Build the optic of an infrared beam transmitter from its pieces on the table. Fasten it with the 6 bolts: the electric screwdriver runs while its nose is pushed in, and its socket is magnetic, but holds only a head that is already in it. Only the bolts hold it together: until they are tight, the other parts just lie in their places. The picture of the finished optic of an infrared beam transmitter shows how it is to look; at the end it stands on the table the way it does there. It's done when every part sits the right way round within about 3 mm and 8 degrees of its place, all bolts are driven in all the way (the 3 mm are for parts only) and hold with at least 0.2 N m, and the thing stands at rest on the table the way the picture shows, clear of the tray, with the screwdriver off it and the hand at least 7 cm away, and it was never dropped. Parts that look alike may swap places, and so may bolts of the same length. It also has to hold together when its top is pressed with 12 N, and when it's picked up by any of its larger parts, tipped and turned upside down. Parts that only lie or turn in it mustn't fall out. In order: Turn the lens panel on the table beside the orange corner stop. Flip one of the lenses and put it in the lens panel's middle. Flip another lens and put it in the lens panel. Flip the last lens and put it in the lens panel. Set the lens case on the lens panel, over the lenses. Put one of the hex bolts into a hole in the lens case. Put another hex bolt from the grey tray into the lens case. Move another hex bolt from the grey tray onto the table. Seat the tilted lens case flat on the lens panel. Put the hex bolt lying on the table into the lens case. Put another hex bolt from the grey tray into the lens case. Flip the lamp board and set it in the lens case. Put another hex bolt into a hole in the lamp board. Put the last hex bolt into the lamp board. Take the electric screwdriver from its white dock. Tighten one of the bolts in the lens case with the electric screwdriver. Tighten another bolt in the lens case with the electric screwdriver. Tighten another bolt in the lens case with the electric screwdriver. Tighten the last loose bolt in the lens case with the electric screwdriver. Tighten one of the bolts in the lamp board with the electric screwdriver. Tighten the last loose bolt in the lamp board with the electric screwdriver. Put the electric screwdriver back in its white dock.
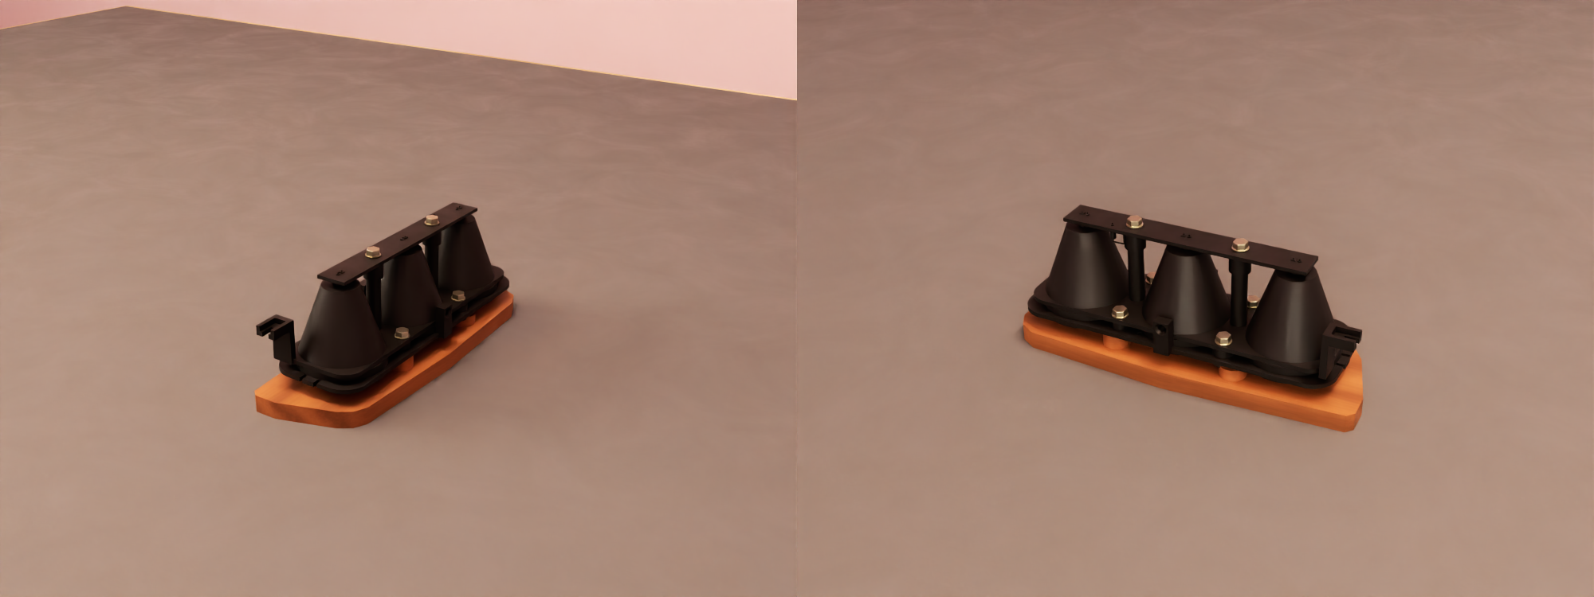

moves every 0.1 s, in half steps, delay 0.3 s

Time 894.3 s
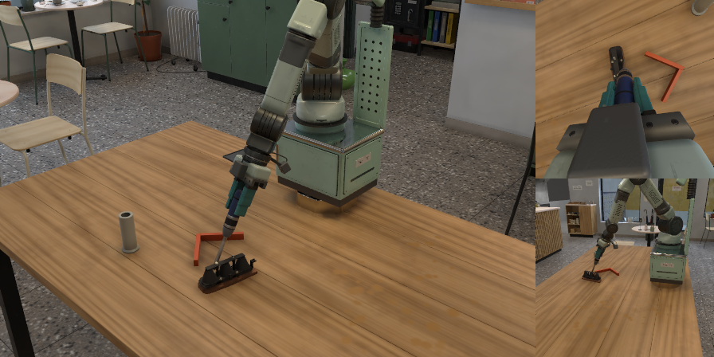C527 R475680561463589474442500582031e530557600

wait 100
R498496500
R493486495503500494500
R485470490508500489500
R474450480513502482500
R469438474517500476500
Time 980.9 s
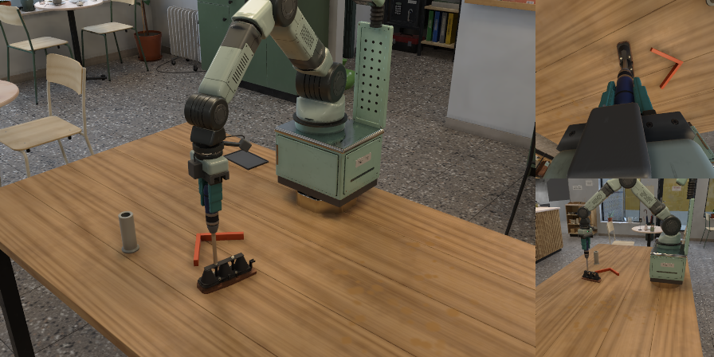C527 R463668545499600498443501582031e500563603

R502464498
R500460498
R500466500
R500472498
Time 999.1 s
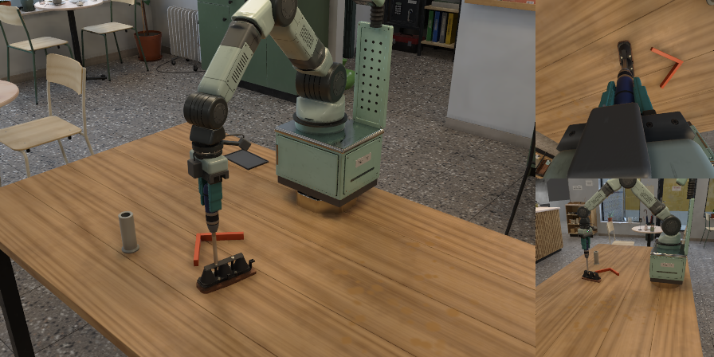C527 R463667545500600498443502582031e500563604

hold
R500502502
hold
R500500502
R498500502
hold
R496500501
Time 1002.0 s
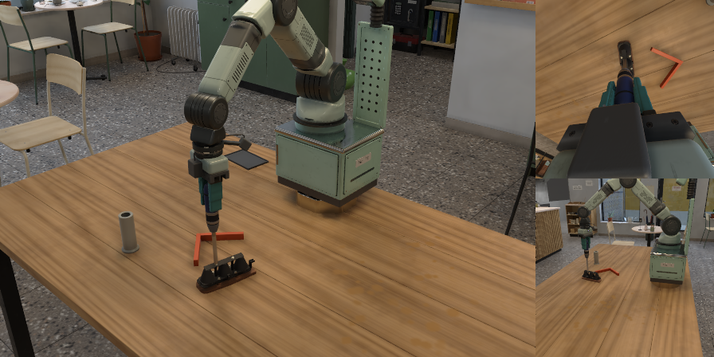C527 R463667545499600498443501582031e500563604

hold
hold
hold
hold
hold
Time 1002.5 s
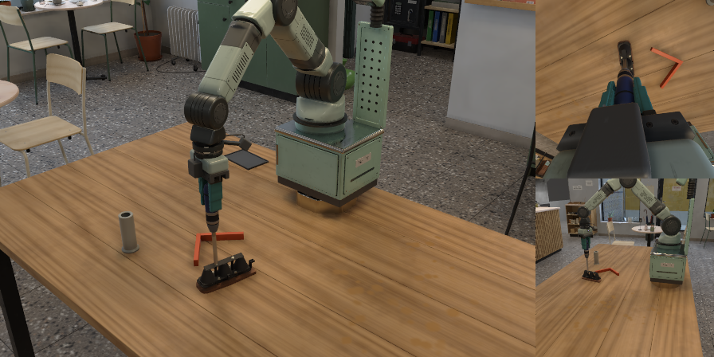C527 R463667545499600498443501582031e500563604

hold
hold
hold
hold
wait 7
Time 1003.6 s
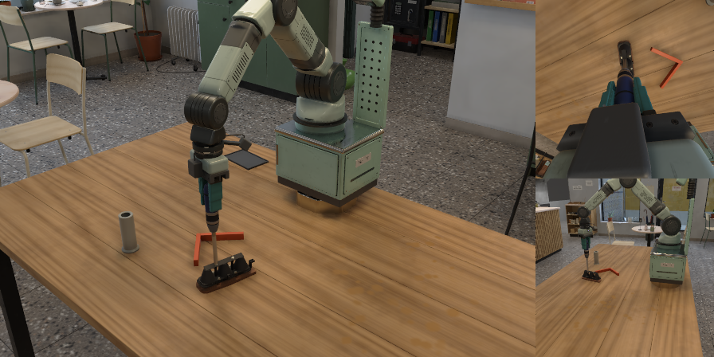C527 R463667545499600498443501582031e500563604

hold
hold
hold
hold
hold
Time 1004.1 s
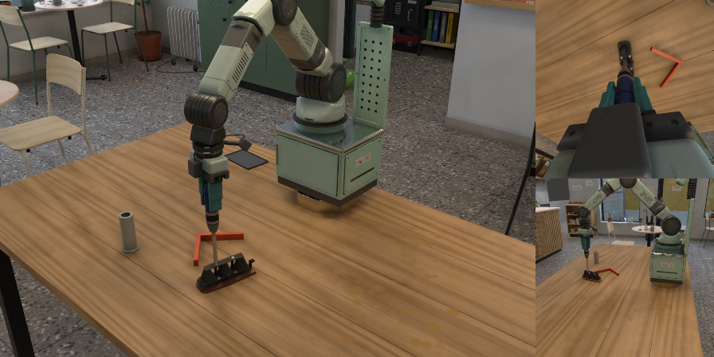C527 R463667545499600498443501582031e500563604

hold
hold
hold
hold
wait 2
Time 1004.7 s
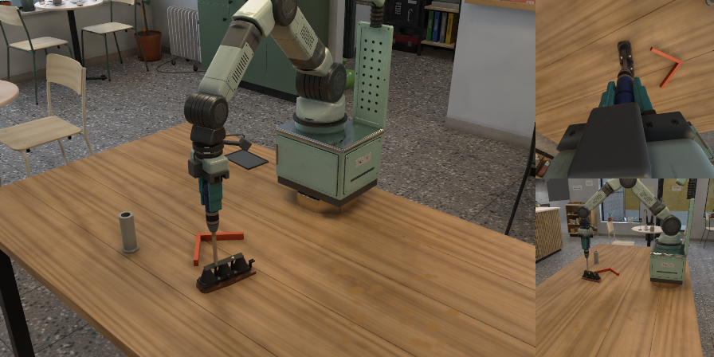C527 R463667545499600498443501582031e500563604

hold
hold
hold
hold
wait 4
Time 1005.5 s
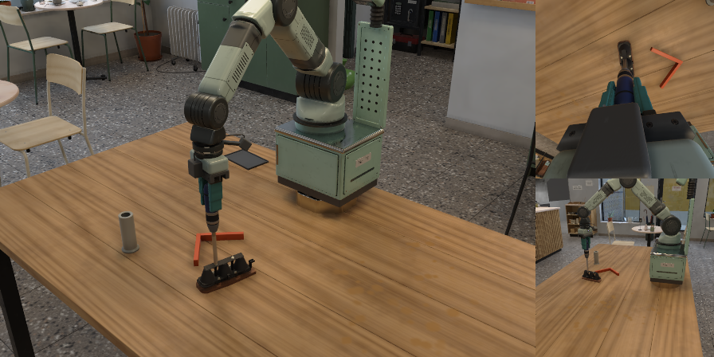C527 R463667545499600498443501582031e500563604

hold
hold
hold
hold
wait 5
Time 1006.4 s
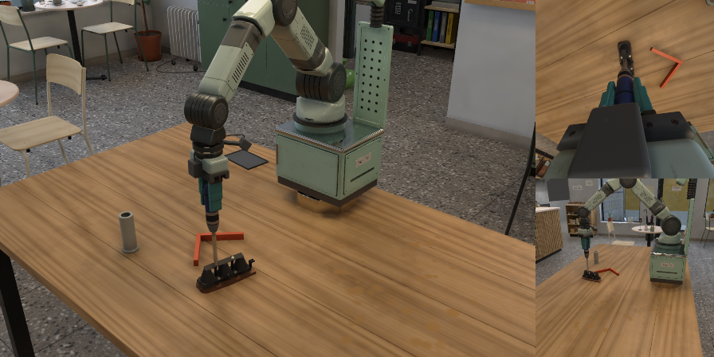C527 R463667545499600498443501582031e500563604

hold
hold
hold
hold
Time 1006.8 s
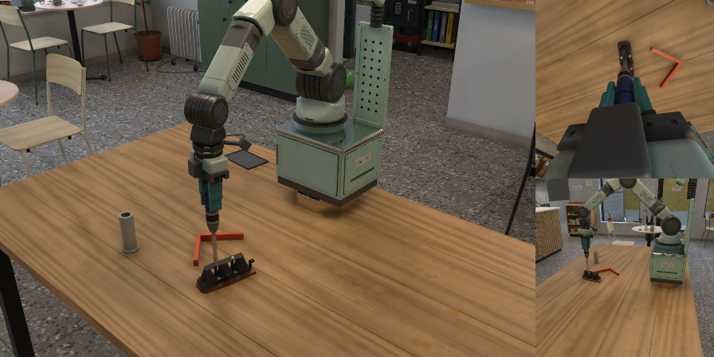C527 R463667545499600498443501582031e500563604

hold
hold
hold
hold
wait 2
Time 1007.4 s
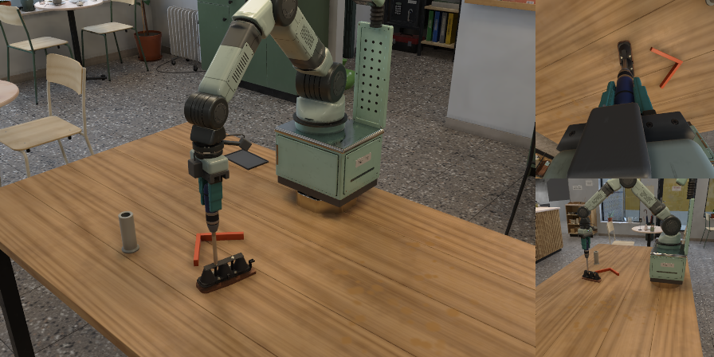C527 R463667545499600498443501582031e500563604

hold
hold
hold
hold
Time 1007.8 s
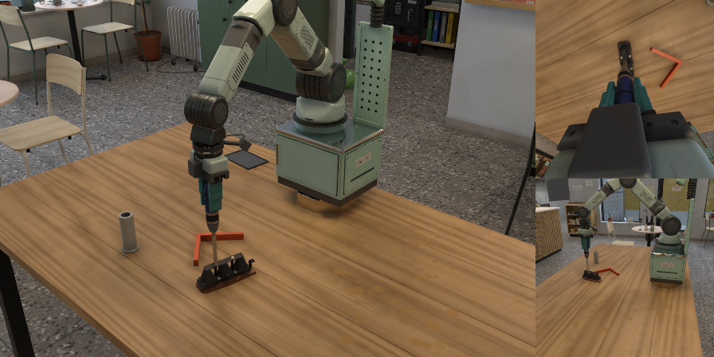C527 R463667545499600498443501582031e500563604

hold
hold
hold
hold
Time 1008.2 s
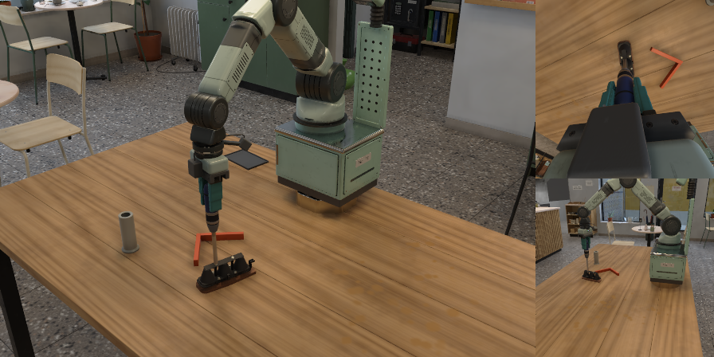C527 R463667545499600498443501582031e500563604

hold
hold
R498500502
hold
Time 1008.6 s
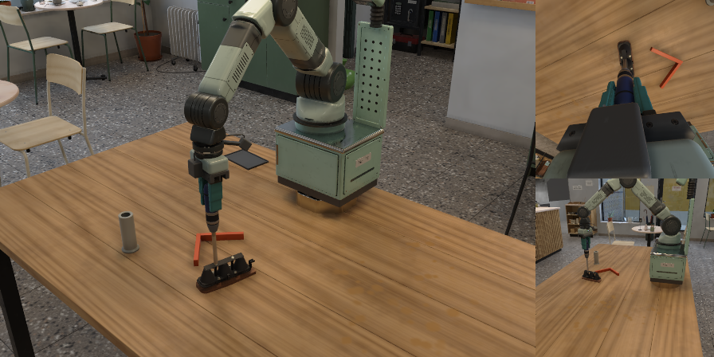C527 R463667545499600498443501582031e500563604

hold
R498500502
hold
R500502500
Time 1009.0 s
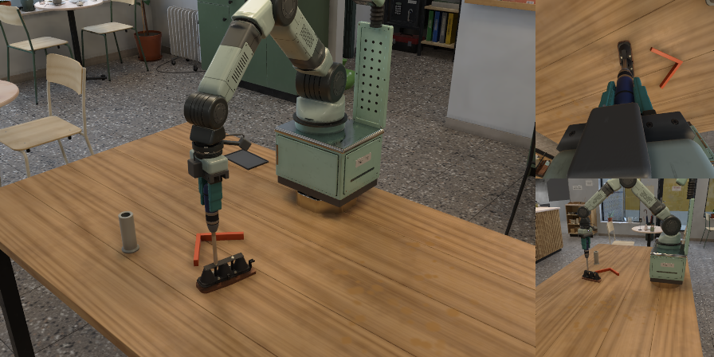C527 R463667545499600498443501582031e500563604

hold
hold
hold
hold
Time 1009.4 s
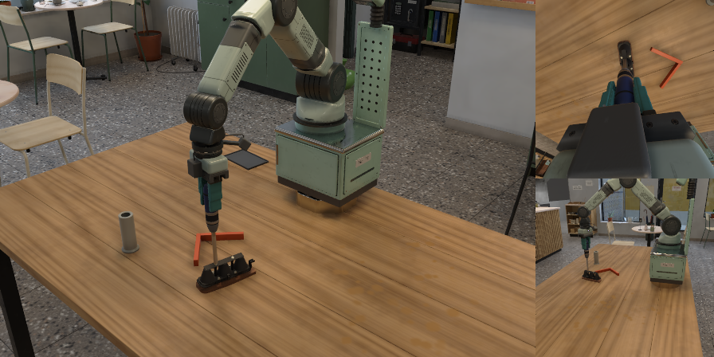C527 R463667545499600498443501582031e500563604

hold
hold
hold
hold
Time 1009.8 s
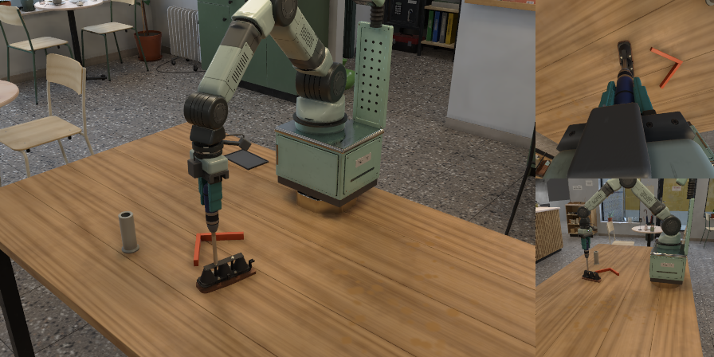C527 R463667545499600498443501582031e500563604

hold
hold
hold
hold
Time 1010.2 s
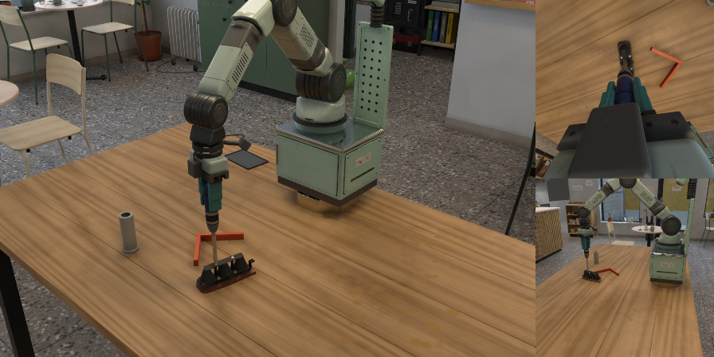C527 R463667545499600498443501582031e500563604

hold
hold
hold
hold
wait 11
